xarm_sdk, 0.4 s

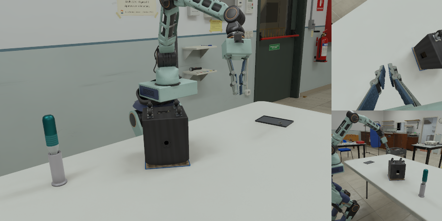R 653 -134 989, 34 -28 -90, -50 -86 8, 12. Base. Camera 1320 -929 1216, -79 55 -28, 59 81 -5
arm.set_servo_cartesian([653.5, -133.7, 989.0, 174.8, -25.7, -28.0])
arm.set_gripper_position(77)
base.move(0.0, 0.0, 0.0)

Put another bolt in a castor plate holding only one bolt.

arm.set_servo_cartesian([654.3, -41.3, 957.4, 174.2, -23.9, -18.5])
